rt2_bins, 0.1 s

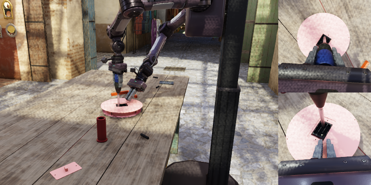R 434 102 820, 35 62 -70, 87 -50 0, 10. L 473 172 920, 0 0 -100, 82 -57 0, 37. Base. Camera 19 1380 1273, 25 -92 -30, -96 -27 1

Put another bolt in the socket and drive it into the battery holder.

0 128 128 128 128 128 128 232 128 128 128 128 128 128 255 128 128 128
